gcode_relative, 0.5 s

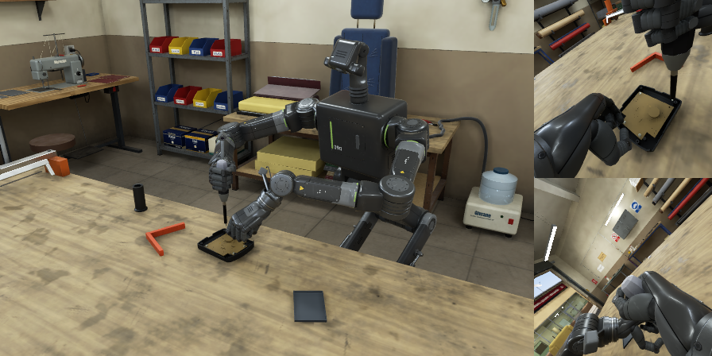R 582 -46 232, -3 100 6, 99 3 11, 0, tips 35 64 103, 20 37 68, 5 36 68, -9 32 64, -22 30 62. L 610 5 56, -8 -24 -97, -94 34 0, 2, tips 18 -34 106, 18 -60 107, 6 -43 74, -10 -41 66, -22 -39 60. Base. Camera 1341 903 734, -63 -68 -39, -73 69 -2

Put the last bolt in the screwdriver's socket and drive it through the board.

T1 G91 G1 X2.8 Y3.8 Z-20.3
